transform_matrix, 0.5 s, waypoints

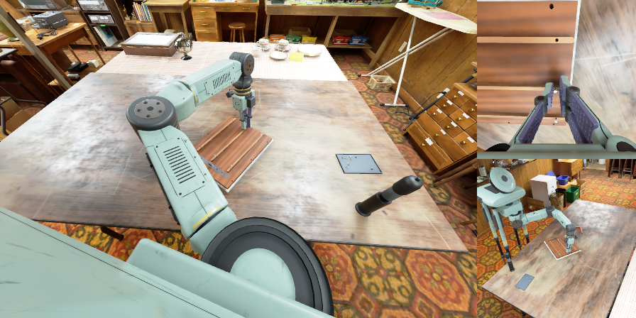R 765 174 807, -7 -11 -99, 94 -33 -3, 11. Base. Head 19 53. Camera 226 24 1294, 56 19 -80, 32 -95 0
matrix: 0.321 0.944 -0.073 0.765 0.938 -0.327 -0.114 0.174 -0.131 -0.032 -0.991 0.807; gripper: 0.011
base: 0.000 0.000 0.000
head: 0.326 0.932

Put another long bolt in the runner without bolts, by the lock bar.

matrix: 0.372 0.925 -0.079 0.766 0.919 -0.379 -0.110 0.165 -0.131 -0.032 -0.991 0.821; gripper: 0.019
